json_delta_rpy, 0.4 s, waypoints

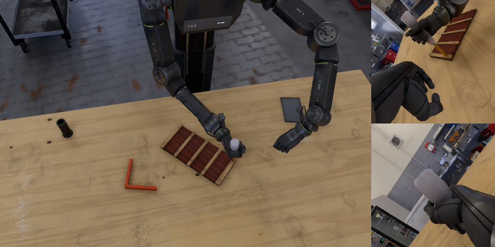R 588 72 177, 53 84 14, 85 -53 -3, 0, tips 30 55 86, 17 30 59, 5 29 59, -7 25 56, -18 25 54. L 564 231 125, 0 0 -100, -26 97 0, 4, tips 15 -27 90, 15 -52 92, 5 -36 62, -9 -34 56, -18 -33 50. Base. Camera 1076 -270 1200, -54 11 -84, 18 98 1

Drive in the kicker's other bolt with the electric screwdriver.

{"right": {"position": {"x": 19.5, "y": -34.5, "z": -3.3}, "rotation": {"roll": 12.7, "pitch": 7.2, "yaw": 0.7}, "thumb": {"thumb_x": -1.9, "thumb_y": 6.4, "thumb_z": -4.8}, "index": {"index_x": 1.4, "index_y": 9.0, "index_z": -13.1}, "middle": {"middle_x": -0.7, "middle_y": 9.0, "middle_z": -12.0}, "ring": {"ring_x": -1.2, "ring_y": 10.9, "ring_z": -13.0}, "little": {"little_x": -0.2, "little_y": 8.9, "little_z": -16.0}}, "left": {"position": {"x": 0.2, "y": 0.3, "z": -0.4}, "grip": 0.06, "thumb": {"thumb_x": 0.1, "thumb_y": -0.1, "thumb_z": 0.0}, "middle": {"middle_x": 0.0, "middle_y": 0.0, "middle_z": 0.1}, "little": {"little_x": 0.1, "little_y": 0.0, "little_z": 0.1}}}
